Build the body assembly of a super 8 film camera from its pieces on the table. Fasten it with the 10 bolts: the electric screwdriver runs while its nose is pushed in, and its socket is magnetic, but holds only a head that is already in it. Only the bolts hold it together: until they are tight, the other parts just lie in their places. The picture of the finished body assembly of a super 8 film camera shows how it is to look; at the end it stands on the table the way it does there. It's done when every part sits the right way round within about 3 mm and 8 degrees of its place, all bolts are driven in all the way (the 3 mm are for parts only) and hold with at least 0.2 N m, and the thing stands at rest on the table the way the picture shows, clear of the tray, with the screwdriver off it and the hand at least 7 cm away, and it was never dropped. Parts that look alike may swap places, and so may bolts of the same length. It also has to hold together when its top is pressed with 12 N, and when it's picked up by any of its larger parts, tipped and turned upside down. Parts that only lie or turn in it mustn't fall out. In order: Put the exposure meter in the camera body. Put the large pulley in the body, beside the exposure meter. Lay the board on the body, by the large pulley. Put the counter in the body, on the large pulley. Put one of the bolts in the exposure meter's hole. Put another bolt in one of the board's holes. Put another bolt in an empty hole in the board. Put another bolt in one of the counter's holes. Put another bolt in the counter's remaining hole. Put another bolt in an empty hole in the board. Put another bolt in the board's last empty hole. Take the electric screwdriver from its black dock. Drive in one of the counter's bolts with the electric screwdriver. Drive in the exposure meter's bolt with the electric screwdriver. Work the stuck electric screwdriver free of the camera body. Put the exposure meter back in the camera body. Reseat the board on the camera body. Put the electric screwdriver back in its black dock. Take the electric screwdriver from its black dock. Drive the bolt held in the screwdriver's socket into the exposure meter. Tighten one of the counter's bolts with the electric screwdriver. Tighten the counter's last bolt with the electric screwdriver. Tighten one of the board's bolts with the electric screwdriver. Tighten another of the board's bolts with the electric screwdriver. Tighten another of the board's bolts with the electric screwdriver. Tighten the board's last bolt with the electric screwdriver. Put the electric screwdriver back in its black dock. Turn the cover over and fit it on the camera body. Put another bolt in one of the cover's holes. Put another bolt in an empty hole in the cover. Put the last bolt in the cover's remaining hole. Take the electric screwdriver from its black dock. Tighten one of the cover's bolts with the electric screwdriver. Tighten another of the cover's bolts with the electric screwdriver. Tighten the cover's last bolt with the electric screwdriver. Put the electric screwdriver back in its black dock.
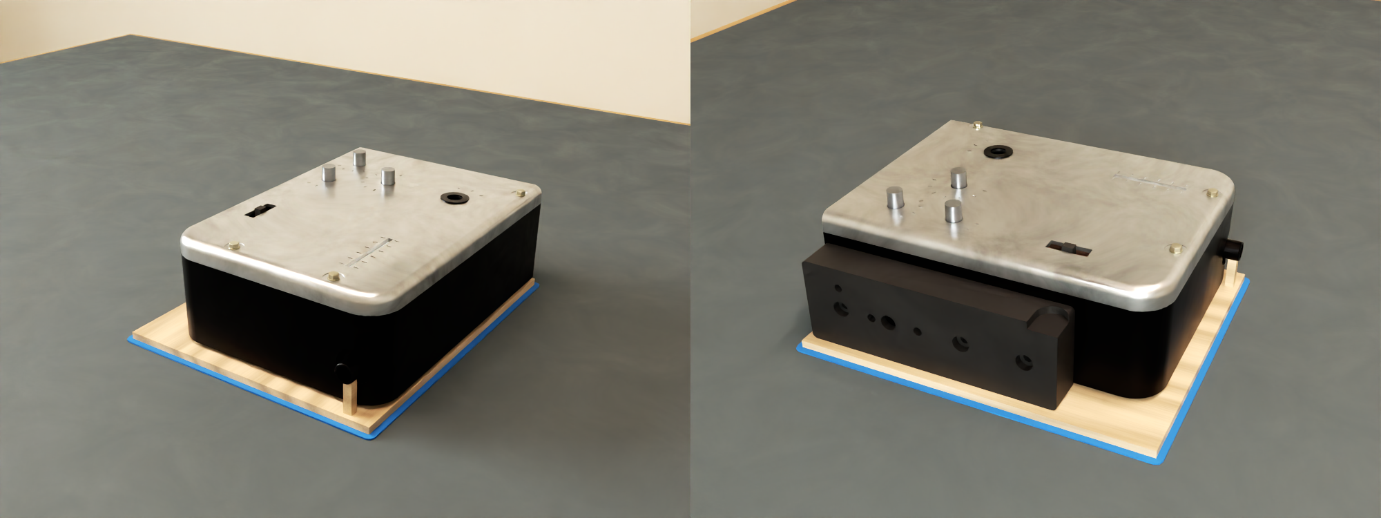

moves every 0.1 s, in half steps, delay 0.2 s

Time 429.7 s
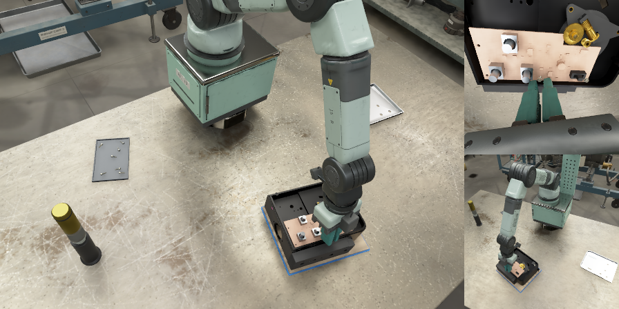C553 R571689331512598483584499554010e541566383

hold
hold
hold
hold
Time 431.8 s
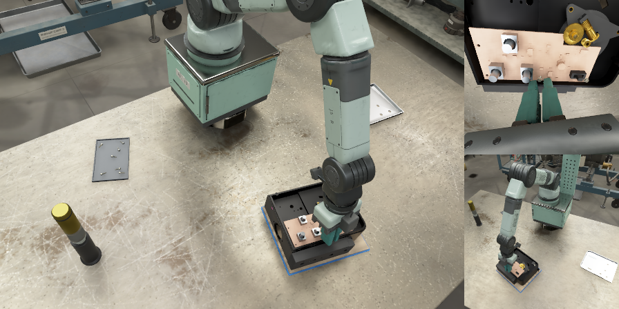C553 R571689331512598483584499554010e541566383

hold
hold
hold
hold
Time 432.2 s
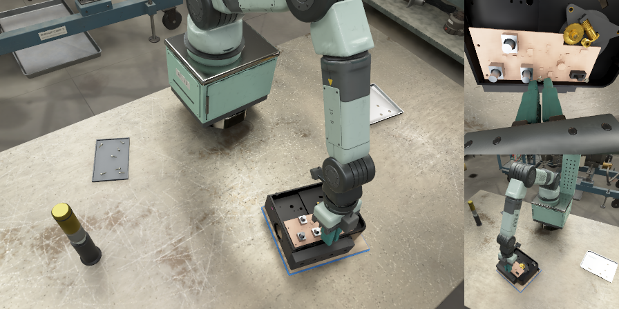C553 R571689331512598483584499554010e541566383

hold
hold
hold
hold
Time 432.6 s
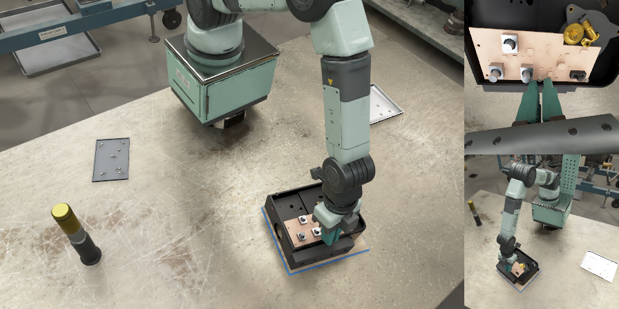C553 R571689331512598483584499554010e541566383

hold
hold
R500496500
R500490500
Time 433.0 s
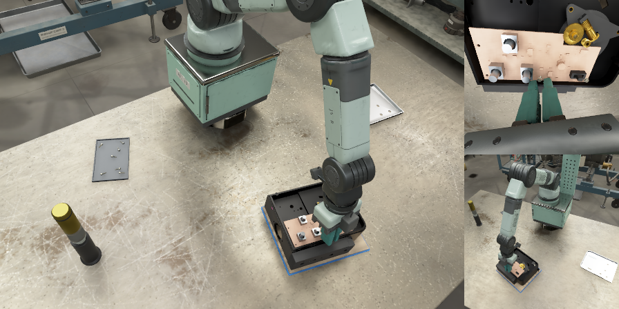C553 R571689331512598483584499554010e541566383

R497480499
R497470499502502499500
R487472501504512495500
R473484502506526491500
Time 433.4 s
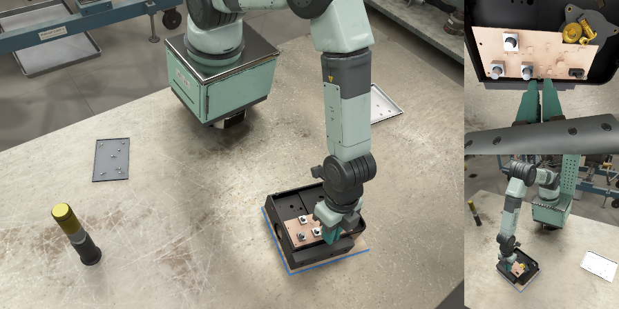C553 R571687331512598483584499554010e541564384

R453492503510542486500
R435496505516558481500
R423498505520568478500
R417498507522572479500
